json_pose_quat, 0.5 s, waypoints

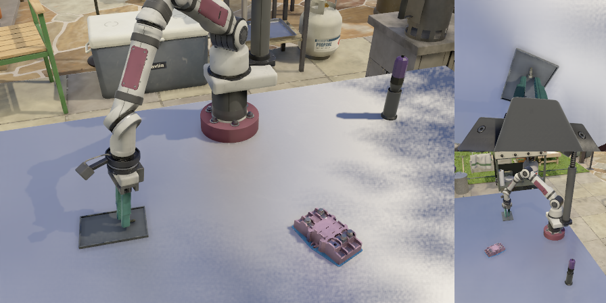R 325 -335 27, 4 -14 -99, 96 26 0, 17. Camera 1089 -298 744, -78 21 -59, 27 96 -1
{"arm": {"position": [0.325, -0.335, 0.027], "rotation": [0.058, 0.606, 0.792, -0.045], "gripper": 0.017}}

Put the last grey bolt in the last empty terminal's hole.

{"arm": {"position": [0.325, -0.335, 0.022], "gripper": 0.008}}
